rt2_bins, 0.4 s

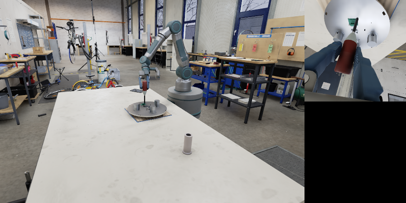R 454 125 174, 17 62 -77, -97 26 -1, 37. Base. Camera 941 1380 530, -37 -87 -33, -92 39 1

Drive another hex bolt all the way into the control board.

0 128 128 128 128 128 128 177 128 128 128
